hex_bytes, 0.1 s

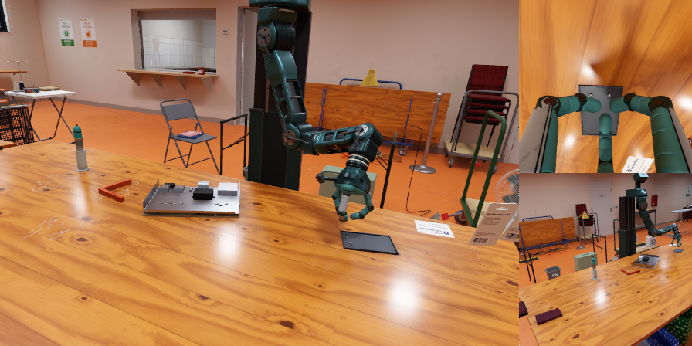R 273 428 836, -1 100 1, 57 0 82, 15, tips 0 -16 136, 13 8 136, -14 8 136. Base. Camera 494, 2 34 94, 100 -5 0

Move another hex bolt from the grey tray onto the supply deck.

800800800800800800E62800800800800800800800800800800800800
